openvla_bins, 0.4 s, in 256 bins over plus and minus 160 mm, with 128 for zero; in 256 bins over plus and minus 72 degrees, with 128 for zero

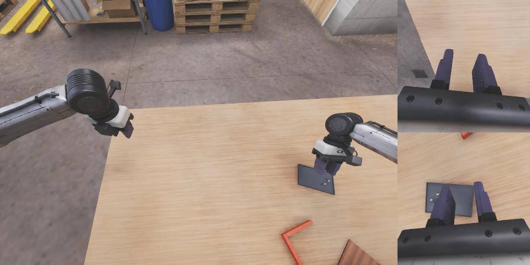R 455 134 561, -6 93 36, -100 -7 3, 32. L -240 -6 490, -1 46 89, 99 14 -7, 32. Base. Head 2 62. Camera 709, 0 -47 -88

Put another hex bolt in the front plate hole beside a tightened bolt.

144 138 134 120 146 169 86 128 128 128 128 128 128 87 128 128 128 128 128
